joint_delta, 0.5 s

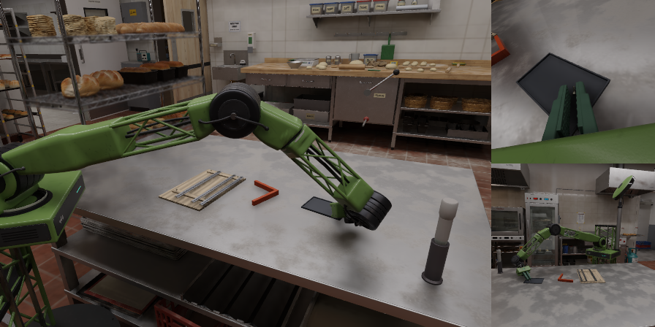R joints 16 72 62 61 78 46, 1065 -83 10, 6 87 -49, 100 -7 0, 12. Torso joints 622. Base. Camera 555 -1001 601, 19 91 -38, 98 -21 -3

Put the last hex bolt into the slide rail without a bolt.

R500502499502501498495 B500500500
